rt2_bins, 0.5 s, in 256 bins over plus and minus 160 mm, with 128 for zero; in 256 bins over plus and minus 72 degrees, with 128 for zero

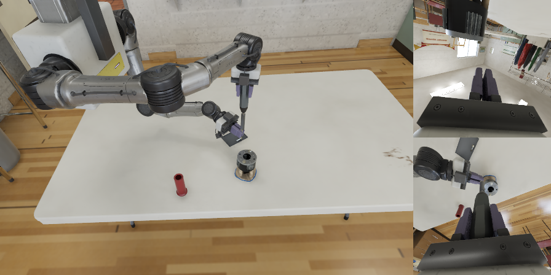R 597 39 388, 0 -2 -100, 100 -2 0, 32. L 588 42 171, 84 -51 -19, 52 86 0, 5. Base. Camera 669 -725 940, -20 67 -72, 97 23 -6

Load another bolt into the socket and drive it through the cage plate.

0 128 128 123 128 128 128 228 128 128 128 128 128 128 254 128 128 128
